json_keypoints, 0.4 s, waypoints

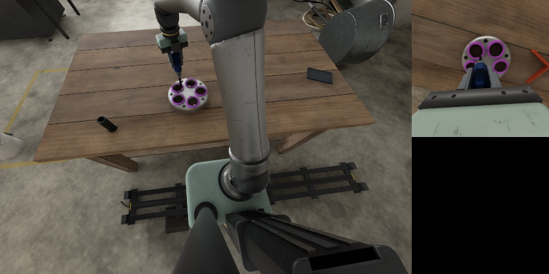R 564 201 194, -1 2 -100, 34 -94 -3, 33. Base. Camera -9 142 630, 40 -5 -91, -13 -99 0
{"arm": {"points": [565.6, 198.0, 313.9, 555.0, 225.7, 194.6, 573.0, 175.6, 193.3]}, "base": [0.0, 0.0, 0.000]}

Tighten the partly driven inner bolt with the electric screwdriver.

{"arm": {"points": [560.3, 203.0, 313.0, 552.7, 222.8, 192.9, 567.3, 182.1, 193.0]}, "base": [0.0, -0.2, 0.000]}
